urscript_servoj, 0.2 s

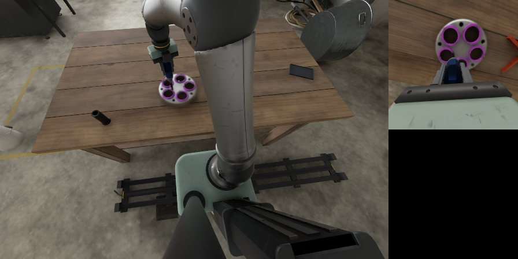R joints -30 22 -8 96 3 62 1, 512 200 178, 1 -1 -100, 34 -94 1, 33. Torso joints 403. Base. Camera -9 142 631, 40 -5 -91, -13 -99 0
servoj([-0.5189, 0.3762, -0.1451, 1.6755, 0.0502, 1.0867, 0.0181])
rq_move(178)
set_torso([0.403])
set_base([0.000, 0.000, 0.0000])

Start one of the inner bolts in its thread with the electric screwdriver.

servoj([-0.5147, 0.3822, -0.1439, 1.6747, 0.0554, 1.0933, 0.0131])
rq_move(201)
